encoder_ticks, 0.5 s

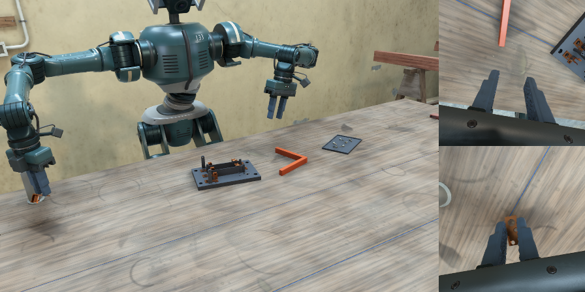R joints 103 74 -117 73 -80 78 -135, 445 -546 92, 0 5 -100, 75 66 3, 15. L joints 65 60 -62 118 -90 89 66, 398 211 139, 0 -25 -97, 20 -95 24, 35. Torso joints 333. Base. Camera 1364 -434 529, -84 37 -40, 43 90 -6
3217,2887,721,2876,1143,2930,513,15,2788,2729,1345,3386,1026,3066,2803,35,333,0,0,2048

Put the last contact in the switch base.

3215,2923,759,2994,1228,2929,1009,9,2676,2678,1405,3376,1115,2832,2679,38,333,0,0,2048
